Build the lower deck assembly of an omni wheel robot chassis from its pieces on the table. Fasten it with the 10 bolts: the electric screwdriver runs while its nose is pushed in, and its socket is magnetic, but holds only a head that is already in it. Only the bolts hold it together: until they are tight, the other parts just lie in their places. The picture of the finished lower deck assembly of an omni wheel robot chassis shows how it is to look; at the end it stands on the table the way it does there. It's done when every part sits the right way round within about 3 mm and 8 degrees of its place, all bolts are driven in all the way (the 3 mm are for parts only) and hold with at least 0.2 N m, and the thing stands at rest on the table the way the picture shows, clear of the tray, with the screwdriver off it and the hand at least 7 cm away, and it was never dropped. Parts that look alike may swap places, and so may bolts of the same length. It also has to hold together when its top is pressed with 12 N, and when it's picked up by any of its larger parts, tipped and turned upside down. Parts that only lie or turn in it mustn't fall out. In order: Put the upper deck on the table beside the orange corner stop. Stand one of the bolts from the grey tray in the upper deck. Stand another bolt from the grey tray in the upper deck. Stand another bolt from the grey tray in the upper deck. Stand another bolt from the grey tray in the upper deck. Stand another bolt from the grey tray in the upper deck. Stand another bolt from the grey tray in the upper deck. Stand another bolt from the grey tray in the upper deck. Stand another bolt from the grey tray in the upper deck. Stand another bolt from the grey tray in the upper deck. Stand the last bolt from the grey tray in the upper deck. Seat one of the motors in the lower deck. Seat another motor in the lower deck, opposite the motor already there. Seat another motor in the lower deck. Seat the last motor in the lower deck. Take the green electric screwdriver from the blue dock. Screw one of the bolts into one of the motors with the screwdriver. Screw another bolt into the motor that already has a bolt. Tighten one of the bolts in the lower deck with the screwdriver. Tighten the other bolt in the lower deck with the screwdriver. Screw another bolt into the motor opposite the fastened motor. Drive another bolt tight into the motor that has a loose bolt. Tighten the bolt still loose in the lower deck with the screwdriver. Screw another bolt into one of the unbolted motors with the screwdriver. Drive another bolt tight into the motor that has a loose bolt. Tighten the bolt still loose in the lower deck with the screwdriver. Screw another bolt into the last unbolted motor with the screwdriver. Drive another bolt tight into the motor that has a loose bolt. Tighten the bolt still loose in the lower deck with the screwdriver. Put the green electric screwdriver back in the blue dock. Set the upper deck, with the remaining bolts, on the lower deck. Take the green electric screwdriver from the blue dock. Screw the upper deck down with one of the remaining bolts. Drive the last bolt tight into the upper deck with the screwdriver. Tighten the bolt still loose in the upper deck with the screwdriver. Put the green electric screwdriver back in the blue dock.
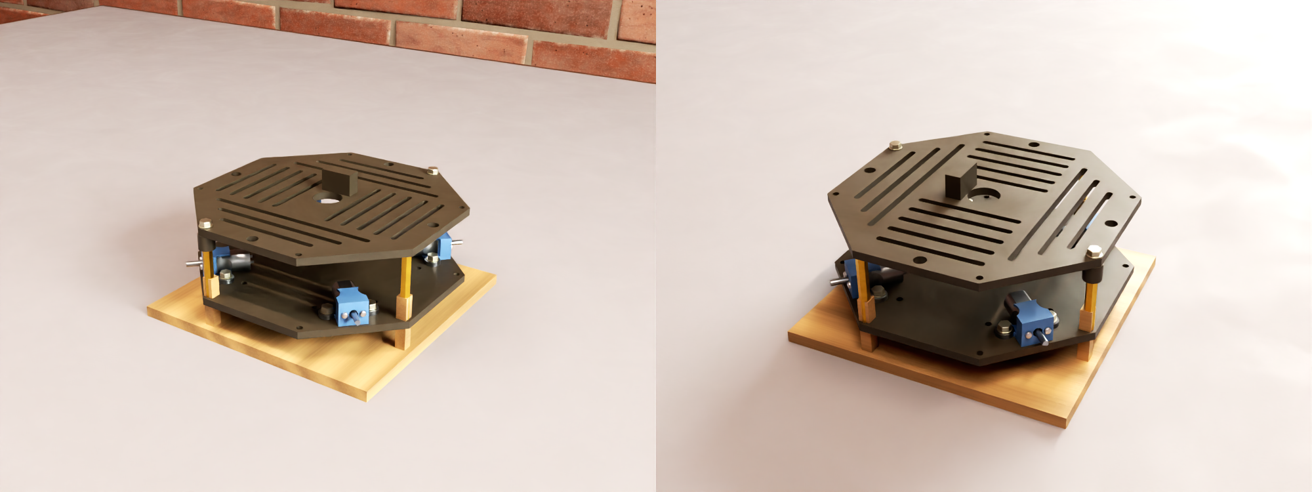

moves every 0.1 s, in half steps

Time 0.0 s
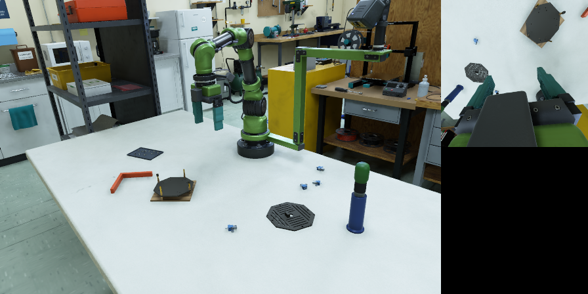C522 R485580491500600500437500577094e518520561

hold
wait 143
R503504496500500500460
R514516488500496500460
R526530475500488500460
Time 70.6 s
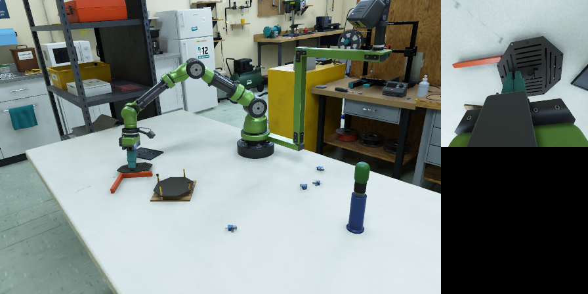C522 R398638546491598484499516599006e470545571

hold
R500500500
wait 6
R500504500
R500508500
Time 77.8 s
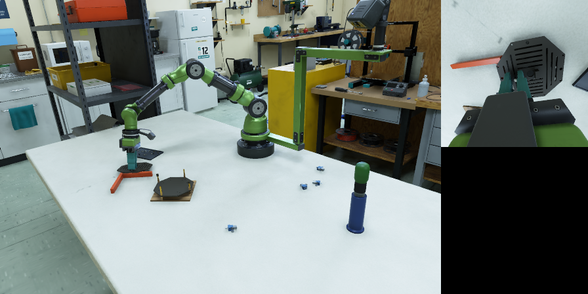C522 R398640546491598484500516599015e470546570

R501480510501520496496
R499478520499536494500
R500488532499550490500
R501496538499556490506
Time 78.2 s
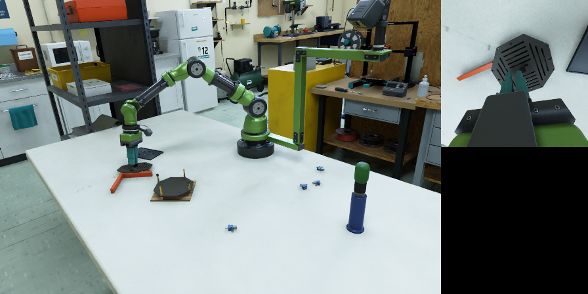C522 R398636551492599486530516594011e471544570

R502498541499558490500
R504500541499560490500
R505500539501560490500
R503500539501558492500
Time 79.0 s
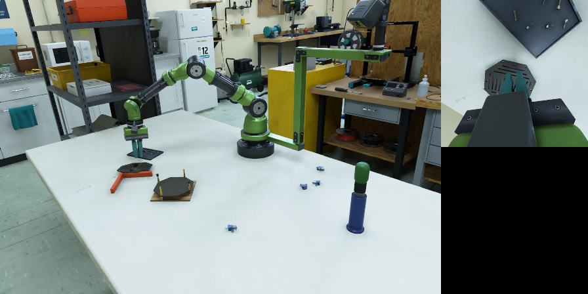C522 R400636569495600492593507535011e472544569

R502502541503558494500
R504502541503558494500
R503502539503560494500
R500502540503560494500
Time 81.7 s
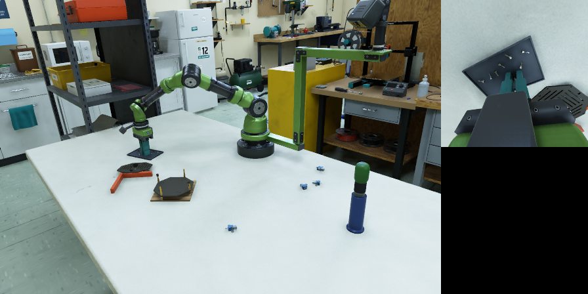C522 R402645592500600499571500429011e467552567

hold
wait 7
R500502500500500500496
hold
hold
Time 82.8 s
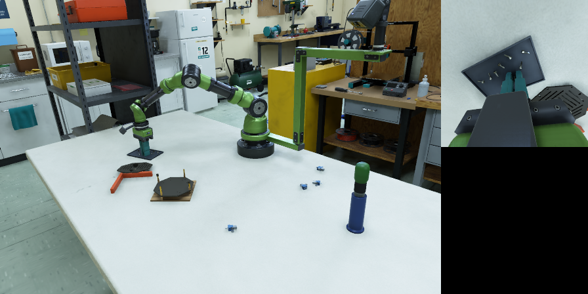C522 R402645592500600499571500429007e467552567

R500500500500500500497
hold
hold
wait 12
R500486498500498500500
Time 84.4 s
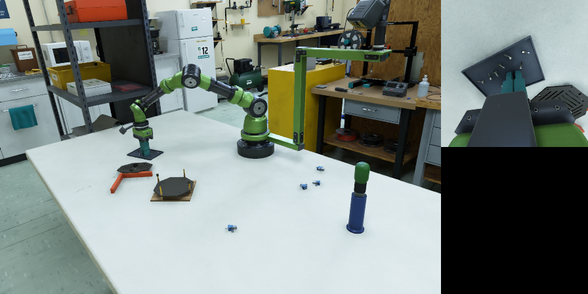C522 R402645592500600499571500429006e467552567

R499462496
R500438486500490500500
R504424474500480500500
R509432453500476500500
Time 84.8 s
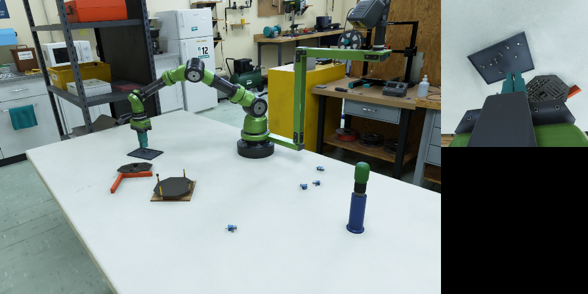C522 R402631588499600499578500437006e471546566

R514454427500474500500
R523478410500474500500
R529490405500474500500
R533496406500474498500
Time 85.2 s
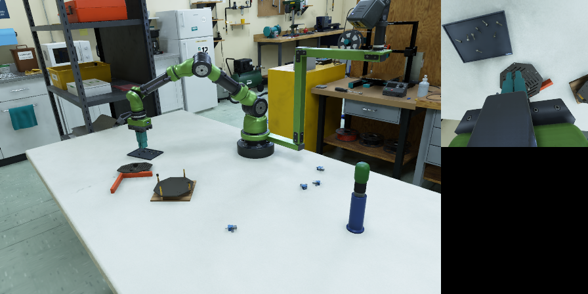C522 R407626568499600499588500453006e478541560

R535500406500474498500
R539502407502474500500
R543502407500474500500
R545500409500474500500
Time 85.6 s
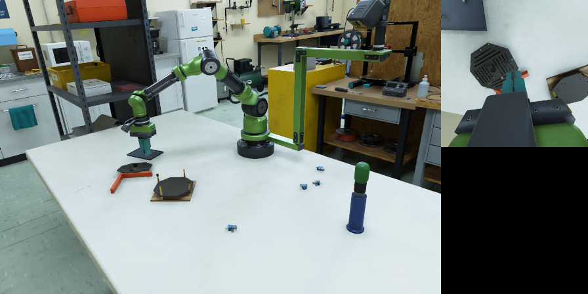C522 R415627548500600500596500471006e486538553

R549500412500474500500
R555500413500472498500
R560500416500472498500
R562498418500474500500
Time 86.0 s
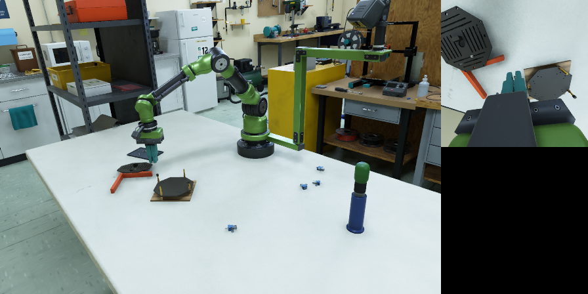C522 R427627529500600500600500492006e494536548

R565498422500474500500
R569502427500474498500
R570506433500474498500
R560520446500480500500
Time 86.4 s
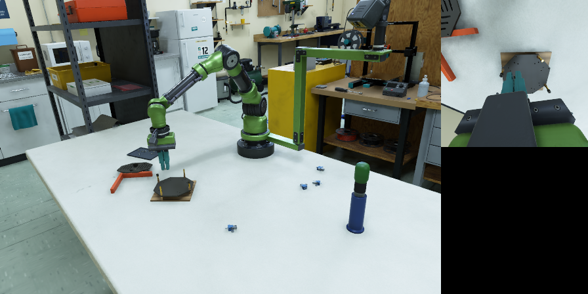C522 R440627515500600500600500509006e502533544

R544538462500488500500
R525548479500494500500
R511544491
R504530499
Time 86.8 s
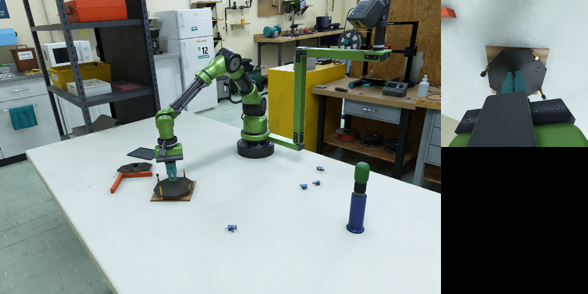C522 R446637510500600501599500515006e504536540

hold
hold
R498500500
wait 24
R500502500
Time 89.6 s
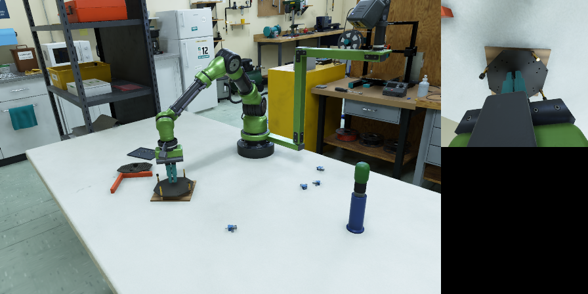C522 R446638510500600500599500515006e503536540

R502508500
R502516500
R502514500
R502506500
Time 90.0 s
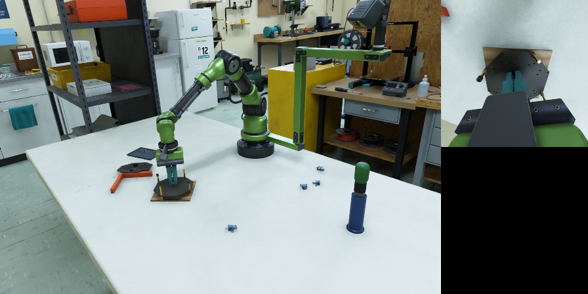C522 R447640510500600500599500515006e503537539

hold
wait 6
R500500500500500500522
hold
hold
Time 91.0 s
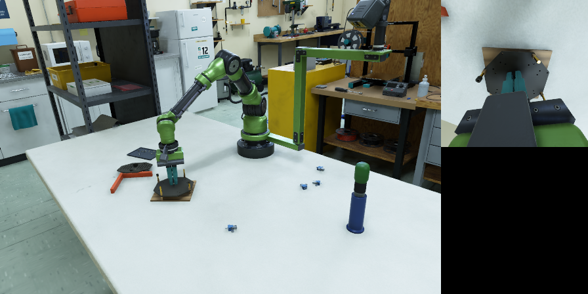C522 R447640510500600500599500515006e503537539

hold
hold
hold
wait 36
R501500496
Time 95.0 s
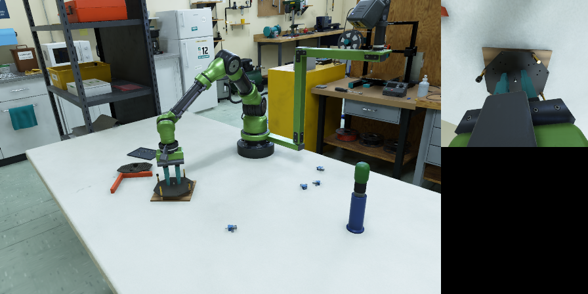C522 R447640510500600500599500515028e503537539

R502500484500498500500
R506502475
R506502475
hold
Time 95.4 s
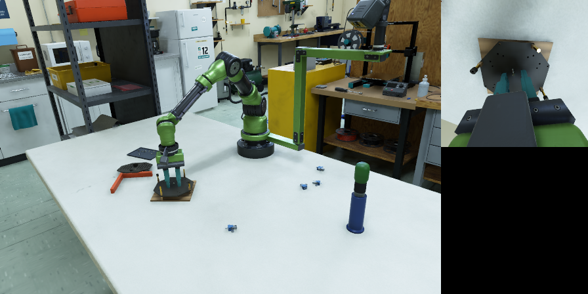C522 R448640505500600500599500516028e503539537

R501500496
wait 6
R500500500500498500493
hold
hold
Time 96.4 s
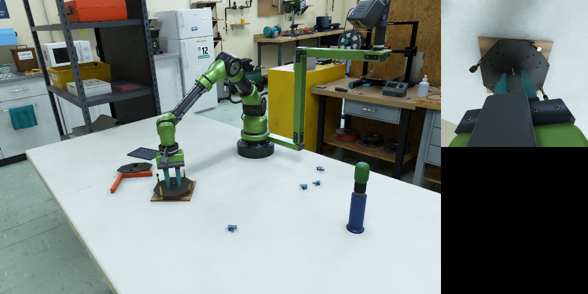C522 R448640505500600500599500516028e503539537

hold
R500500500500500500493
hold
R500500500500500500494
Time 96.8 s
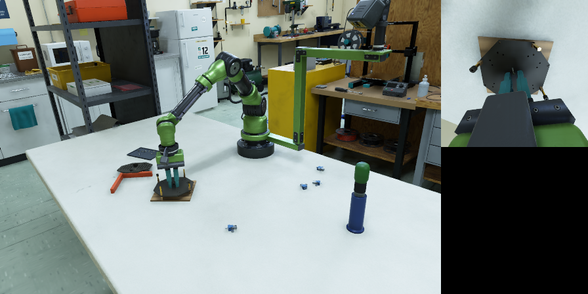C522 R448640505500600500599500516014e503539537

hold
R500500500500500500497
hold
hold
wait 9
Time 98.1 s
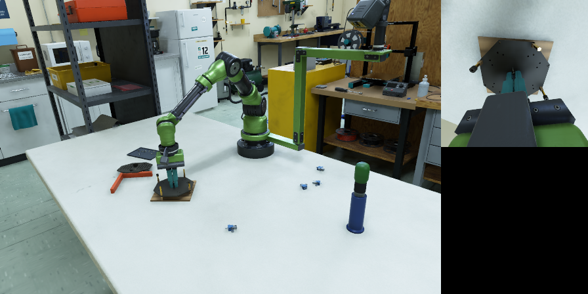C522 R448640505500600500599500516006e503539537

R500498500496500499500
R500494500478500495500
R500488500461502492500
R500484502451502491500
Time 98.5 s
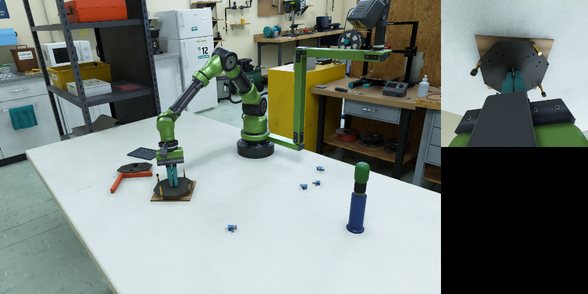C522 R448639505503599485599500516006e500535543

R502484500447500491500
R500484500445500490500
R500486500445500490500
R500486500445500490500
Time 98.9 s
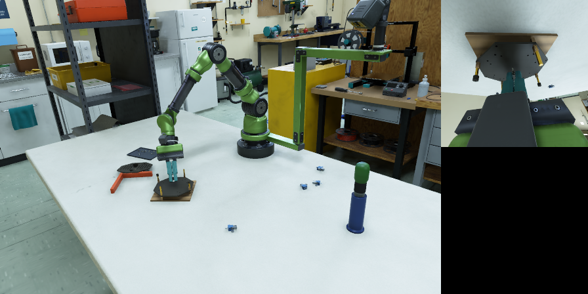C522 R448635505509582443599500516006e491531560

R500486500443500490500
R498486500443500490500
R496484499445500490500
R498486498445500490500
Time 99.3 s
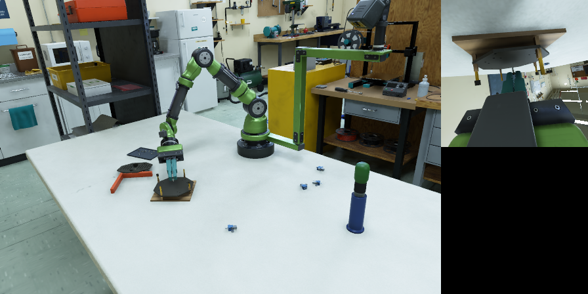C522 R447632505513551415599499515006e479536572

R500488500445500492500
R500500500450500493500
R498510500460500494500
R500510500478500497500
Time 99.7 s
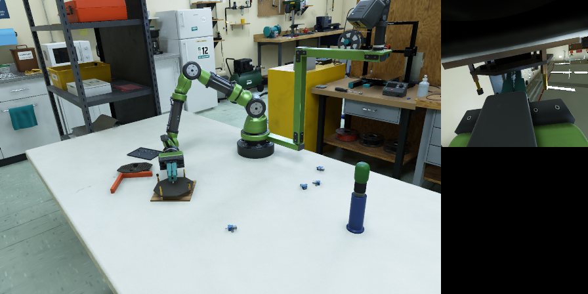C522 R447633505515520403599500515006e466549581

hold
R500502500
R500502500500500498500
hold
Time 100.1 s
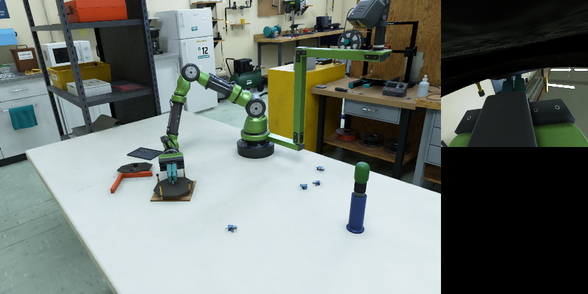C522 R447633505515519403599500515006e464551582

R502500500500500500500
hold
hold
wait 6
R500502500
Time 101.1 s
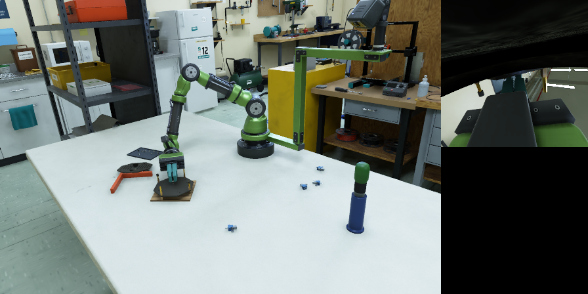C522 R447633505515519403599500515006e464551582

R502510498
R502514498
hold
hold
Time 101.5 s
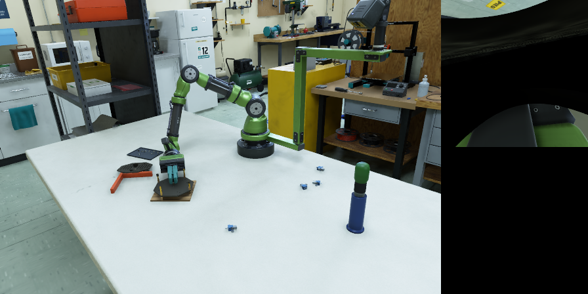C522 R448635505515519403599500515006e463553582

R502502500502500500500
hold
hold
R500502500
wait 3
R500502500500500500514
hold
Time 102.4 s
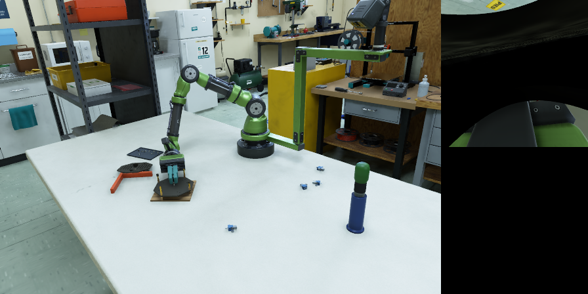C522 R448635505515520403599500515006e464553582

hold
hold
hold
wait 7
R500500500502500500500
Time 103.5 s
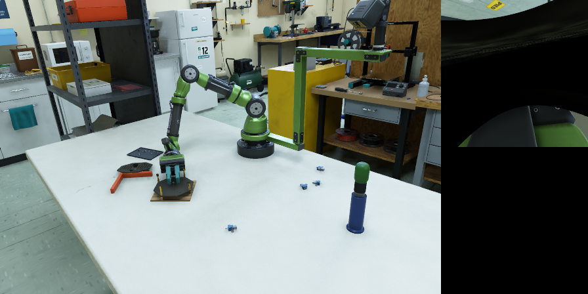C522 R448635505515520403599500515020e463553581

R500500502518500503500
R499500504539500508500
R499498504551500509500
R499500504555500510500
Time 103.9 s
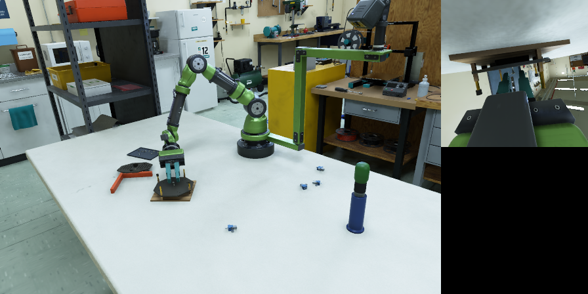C522 R448635505513547413599500515020e472542575

R499500506557500510500
R499498506557500510500
R499498506557500510500
R499500504557500508500
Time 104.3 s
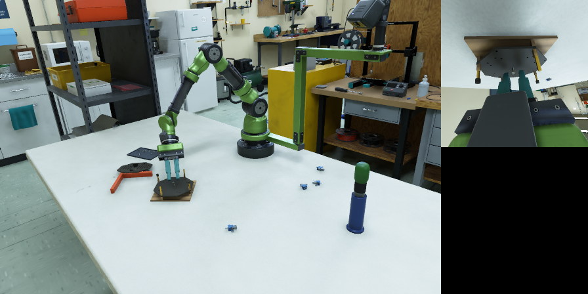C522 R448635507509580441599500516020e487531565

R499500504555502508500
R499500504555502510500
R499500506557500510500
R499500506557500510500
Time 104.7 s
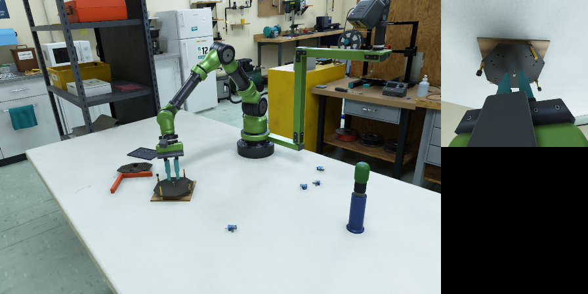C522 R448635508504598478599500516020e499530552

R499500506555500510500
R501500508551500509500
R499498506533502507500
hold
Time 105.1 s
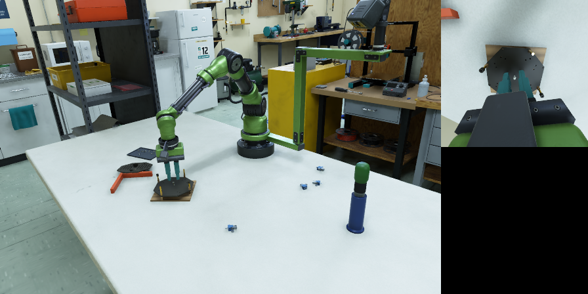C522 R447634509498600508599501515020e505536539

hold
hold
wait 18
R500502500
R500510502
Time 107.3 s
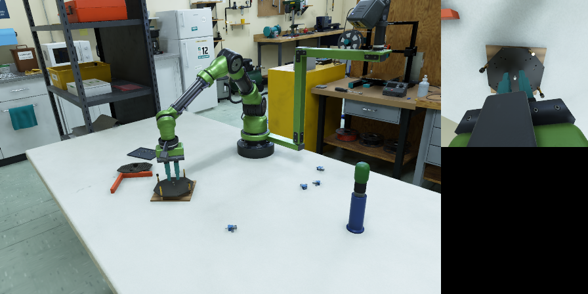C522 R447634509498600508599500515020e505536539

R498518502502500498500
R498514500
R498506500
hold
hold
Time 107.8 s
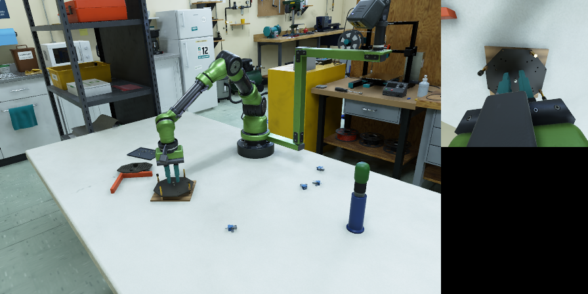C522 R447637509499600509599500515020e504538538

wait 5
R500500500500500500494
hold
hold
hold
R500500500500500500495
hold
